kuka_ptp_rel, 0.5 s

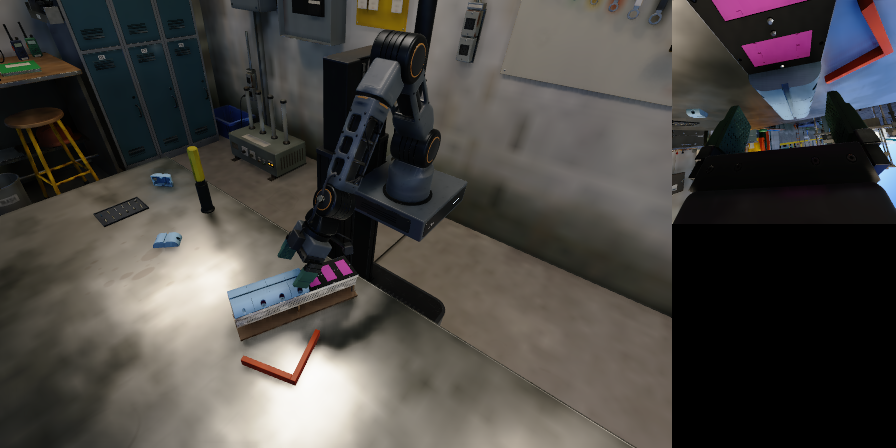R joints 86 27 119 -76 15 98, 43 -486 892, -22 -51 -83, 92 -39 0, 94. Torso joints 480. Base. Camera 484 -862 1476, -50 60 -62, 76 65 2

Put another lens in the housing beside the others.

PTP_REL {A1 8.85, A2 2.75, A3 -12.18, A4 58.58, A5 8.71, A6 -68.52}
